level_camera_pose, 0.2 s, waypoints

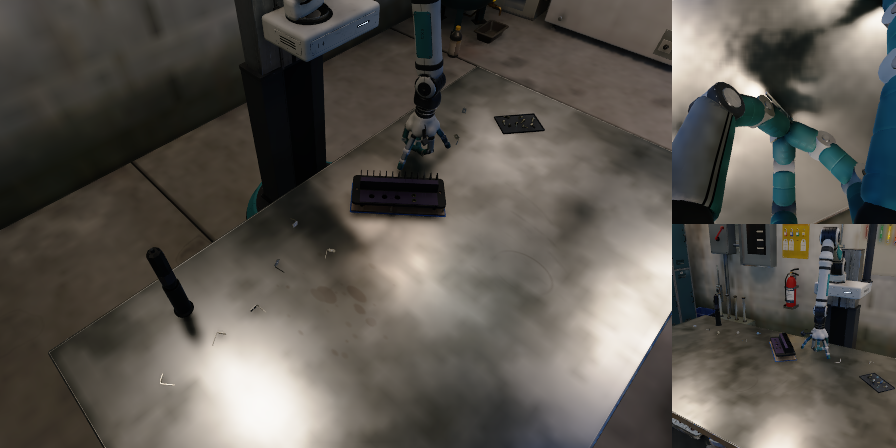R 259 958 1123, -1 100 0, -52 0 85, 0, tips 0 -7 132, 97 -31 141, 5 6 133, -5 7 133, -98 -32 141. Base. Camera 973, -1 76 65, 100 1 0
R565739531499600500448500585000t500500500i500500500m500500500r500500500l500500500 B500500500

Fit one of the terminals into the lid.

R565738531499600500448500585000t500503497i493502503m498496498r503496497l505501503
